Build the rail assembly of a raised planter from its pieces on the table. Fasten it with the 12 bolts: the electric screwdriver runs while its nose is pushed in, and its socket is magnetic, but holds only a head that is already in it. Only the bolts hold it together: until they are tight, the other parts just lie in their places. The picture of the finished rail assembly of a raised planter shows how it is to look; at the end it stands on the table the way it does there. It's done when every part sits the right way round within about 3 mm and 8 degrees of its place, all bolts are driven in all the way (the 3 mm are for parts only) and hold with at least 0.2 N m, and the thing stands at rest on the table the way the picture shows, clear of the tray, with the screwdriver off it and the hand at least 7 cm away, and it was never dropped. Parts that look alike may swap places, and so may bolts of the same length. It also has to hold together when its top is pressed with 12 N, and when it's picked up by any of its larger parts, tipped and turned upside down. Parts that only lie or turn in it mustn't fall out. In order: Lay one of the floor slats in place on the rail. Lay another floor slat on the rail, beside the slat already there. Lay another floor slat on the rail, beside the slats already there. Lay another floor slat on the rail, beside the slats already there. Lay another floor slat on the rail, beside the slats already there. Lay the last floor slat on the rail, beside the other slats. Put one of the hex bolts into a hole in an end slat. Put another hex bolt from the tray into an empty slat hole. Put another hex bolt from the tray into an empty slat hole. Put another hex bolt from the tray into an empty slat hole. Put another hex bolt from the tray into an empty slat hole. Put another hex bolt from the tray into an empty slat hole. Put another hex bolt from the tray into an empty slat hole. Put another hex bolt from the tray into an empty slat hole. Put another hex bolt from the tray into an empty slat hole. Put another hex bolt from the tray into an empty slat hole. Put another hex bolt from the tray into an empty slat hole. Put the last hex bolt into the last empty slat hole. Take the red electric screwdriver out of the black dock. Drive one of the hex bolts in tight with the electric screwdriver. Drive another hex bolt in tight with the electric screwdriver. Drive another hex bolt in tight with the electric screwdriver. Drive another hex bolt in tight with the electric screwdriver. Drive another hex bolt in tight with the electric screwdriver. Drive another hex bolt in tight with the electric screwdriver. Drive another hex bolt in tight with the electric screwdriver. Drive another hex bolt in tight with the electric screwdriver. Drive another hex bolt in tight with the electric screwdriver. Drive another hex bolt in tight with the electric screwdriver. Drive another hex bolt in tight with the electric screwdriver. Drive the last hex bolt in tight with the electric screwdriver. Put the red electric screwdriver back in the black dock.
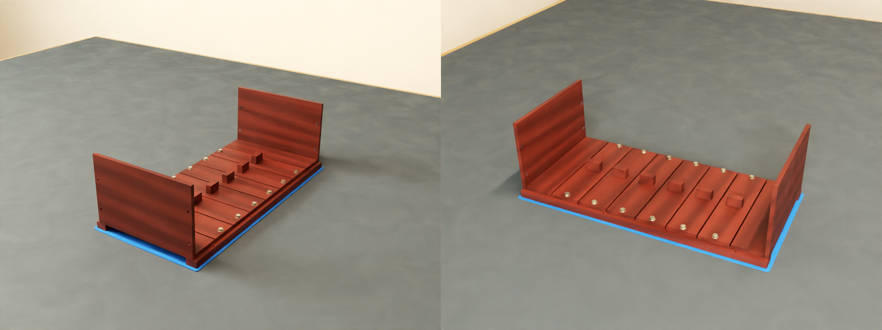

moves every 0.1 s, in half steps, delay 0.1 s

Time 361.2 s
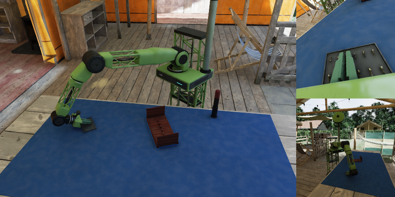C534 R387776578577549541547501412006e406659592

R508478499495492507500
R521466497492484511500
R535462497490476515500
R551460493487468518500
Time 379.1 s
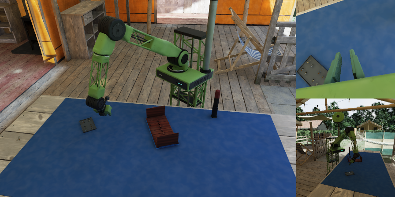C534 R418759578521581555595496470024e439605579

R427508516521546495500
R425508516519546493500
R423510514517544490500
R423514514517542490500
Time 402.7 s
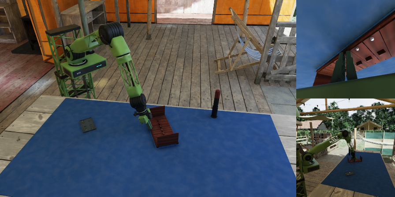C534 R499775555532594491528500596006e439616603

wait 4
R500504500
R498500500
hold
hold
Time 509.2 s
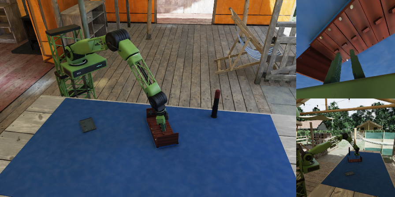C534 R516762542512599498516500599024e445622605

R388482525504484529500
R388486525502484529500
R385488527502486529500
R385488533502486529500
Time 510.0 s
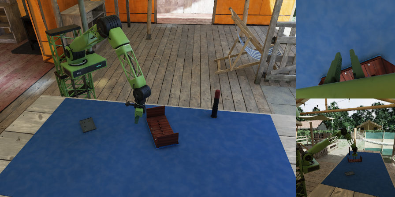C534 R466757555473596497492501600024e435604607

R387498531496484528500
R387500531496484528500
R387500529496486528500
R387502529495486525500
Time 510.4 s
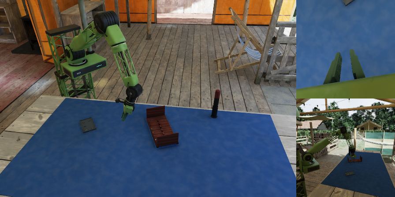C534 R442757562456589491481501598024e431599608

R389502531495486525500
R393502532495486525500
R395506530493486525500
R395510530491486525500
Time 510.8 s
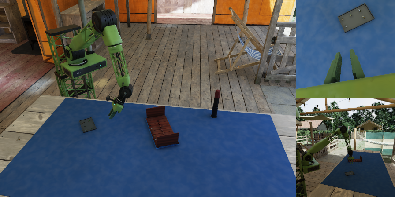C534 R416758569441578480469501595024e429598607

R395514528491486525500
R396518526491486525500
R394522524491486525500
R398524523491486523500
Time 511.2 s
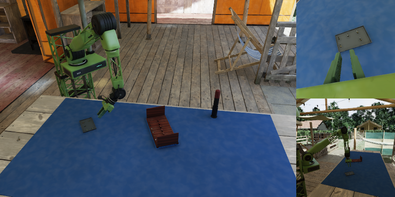C534 R396761574432566470460501592024e429605601

R407526520491488521500
R421528516491490519500
R438534508492490515500
R455534504494492511500
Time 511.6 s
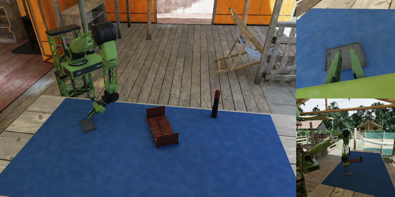C534 R377767577426554459452501588024e429619593

R474528500495496507500
R488518498497498504500
R496508499
hold
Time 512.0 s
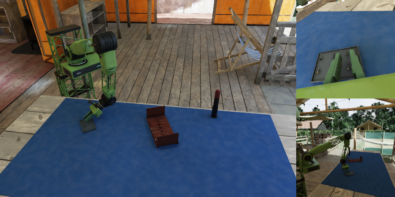C534 R372772578425549456449501586024e430626589

hold
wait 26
R498502500500500500488
R489506494
R483508490498498502500
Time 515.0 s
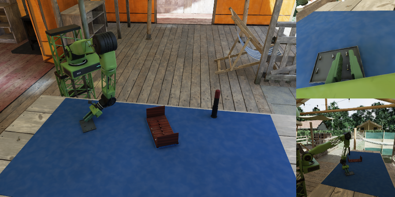C534 R370773577425549455449501586012e429627588

R485510490
R491510495
R494512497
R498512500
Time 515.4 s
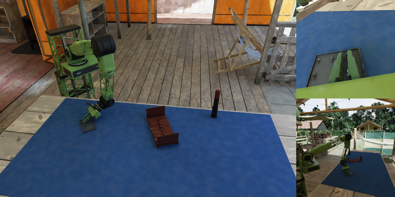C534 R368775576425549455449501586012e428630586

R502510500
R500506500500500500488
hold
hold
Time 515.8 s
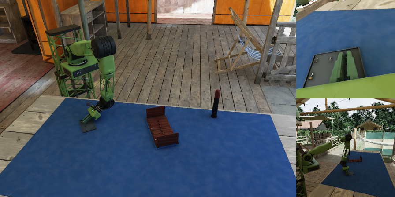C534 R368776576425548455449501586006e428632585

hold
hold
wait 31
R502498498500500498500
R504486499503500496500
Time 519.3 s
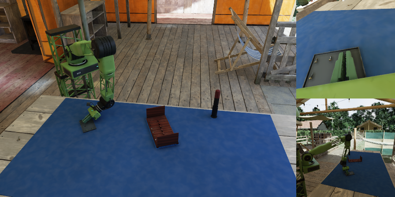C534 R369776576425549455449501586006e428631585

R513472496505502493500
R536460491508504489500
R560454486508504485500
R581456483511504481500
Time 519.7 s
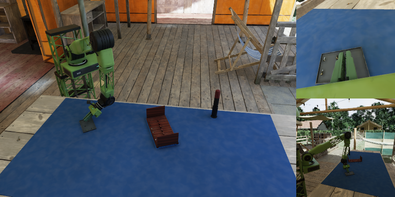C534 R378767573429558459451501587006e426617591

R594464478513506478500
R604472476513506478500
R608476478511504477500
R610480481511504475500
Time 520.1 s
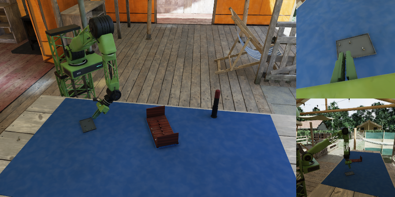C534 R398761569437570467454501589006e426602602

R608480480511506475500
R607486482513506478500
R609488486511506477500
R609490486511506475500
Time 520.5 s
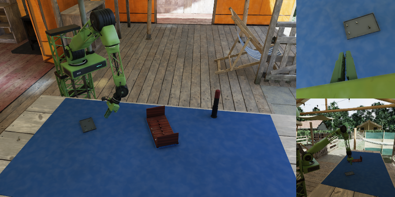C534 R425756565451584477459501591006e428596608

R611492487511504475500
R611498483511504475500
R614502481509506477500
R614502479509506477500
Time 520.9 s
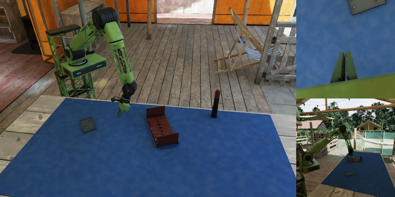C534 R446755562464592485462500592006e431596611

R616504481509506475500
R614504481509506475500
R612504479509506475500
R612504481509504475500
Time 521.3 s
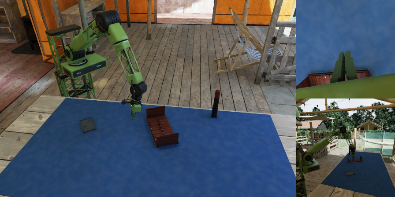C534 R471755557480598492466500594006e436601611

R612506481509504475500
R610506479509506475500
R608510478507506475500
R608514480507506475500
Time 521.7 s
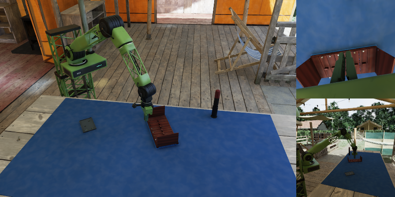C534 R495756553497600499469500595006e441609609

R610518481507506475500
R610524477507506475500
R606530478507506475500
R599536483507506475500
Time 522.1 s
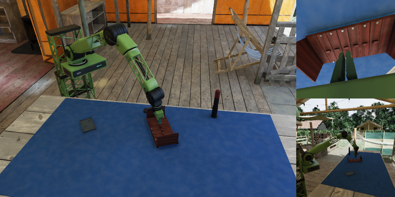C534 R522761547517598505474500596006e447623606

R584540487507504479500
R564544489504504482500
R543542492504504486500
R523534497503502490500
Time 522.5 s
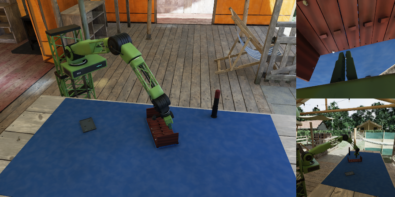C534 R534768545528596507476500597006e451636603

R508526499501502494500
hold
hold
hold
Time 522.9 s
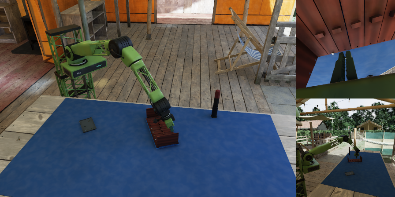C534 R536771545531595507477500597006e452639602

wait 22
R498506500
R496518497
R496522497
R498516498
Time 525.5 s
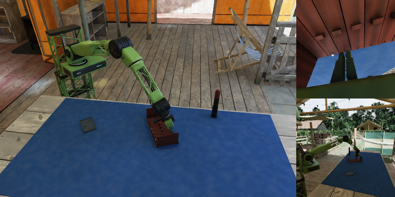C534 R535774545531595507477500597006e452641602

R498508500
R500506500
R500506500
hold
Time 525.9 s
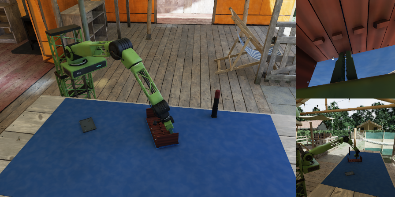C534 R535775545531595507477500597006e452642601

hold
hold
hold
hold
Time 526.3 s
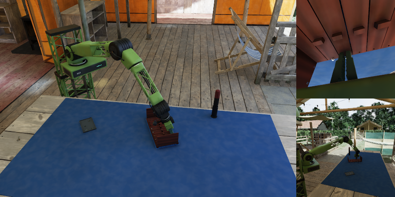C534 R535776545531595507477500597006e452642601

hold
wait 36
R500498500
R500498500500500500514
R500498500500500500505
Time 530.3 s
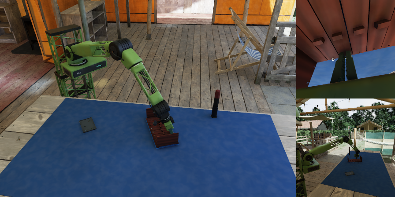C534 R535775545531595507477500597006e452642601

hold
hold
hold
R498492500500500502500
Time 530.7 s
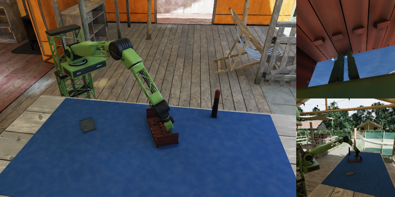C534 R535775545531595507477500597011e452642601

R492480503499498504500
R473466508499498510500
R449460515496496518513
R425460520493496523500
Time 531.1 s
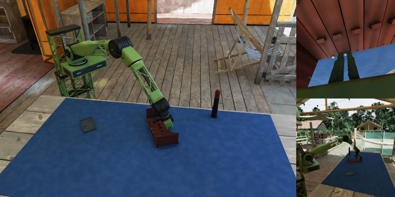C534 R531770546525596507476500597011e450634603

R404464523492496527500
R394468526492494529500
R389470527492494529500
R387476527492496529500
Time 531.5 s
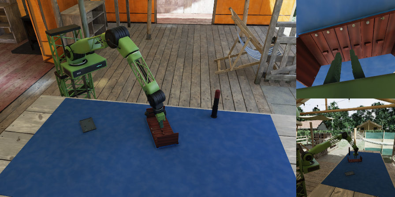C534 R507762552504600500471501596024e446618608

R387482529492496529500
R387488531492494529500
R387490531492494529500
R387488529492496529500
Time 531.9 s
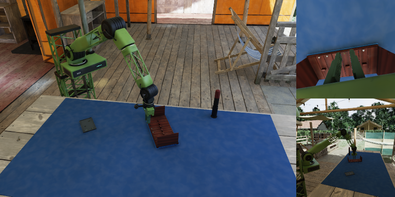C534 R486759558487599495468501595024e441606612

R387486527490496529500
R385490527490494527500
R385494527490494527500
R387498531490496529500
